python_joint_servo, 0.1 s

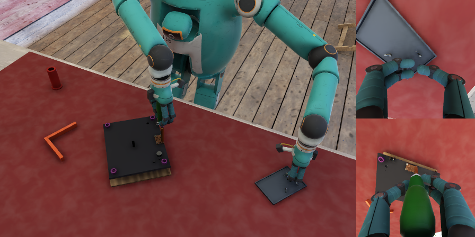R joints 119 7 -110 52 127 -70 -3, 502 117 181, 2 -2 -100, 47 88 -1, 19, tips 0 -18 145, 12 19 146, -12 16 146. L joints 24 71 -18 75 -107 82 -173, 404 571 25, 0 0 -100, -99 -15 0, 4, tips 0 11 129, 12 -10 130, -12 -10 130. Torso joints 475. Base. Camera 1147 494 918, -64 -31 -70, -44 90 1
right.servo_j([2.082, 0.122, -1.915, 0.908, 2.210, -1.228, -0.054])
right.gripper.move(0.019)
right.move_thumb(0.000, -0.018, 0.145)
right.move_index(0.012, 0.019, 0.146)
right.move_middle(-0.012, 0.016, 0.146)
left.servo_j([0.426, 1.244, -0.311, 1.317, -1.863, 1.430, -3.016])
left.gripper.move(0.004)
left.move_thumb(0.000, 0.011, 0.129)
left.move_index(0.012, -0.010, 0.130)
left.move_middle(-0.012, -0.010, 0.130)
torso.move(0.475)
base.move(0.000, 0.000, 0.000)

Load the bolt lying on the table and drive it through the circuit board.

right.servo_j([2.077, 0.119, -1.915, 0.908, 2.206, -1.224, -0.053])
right.gripper.move(0.004)
right.move_thumb(0.000, 0.005, 0.134)
right.move_index(0.012, -0.001, 0.138)
right.move_middle(-0.012, 0.000, 0.139)
left.move_index(0.012, -0.010, 0.131)
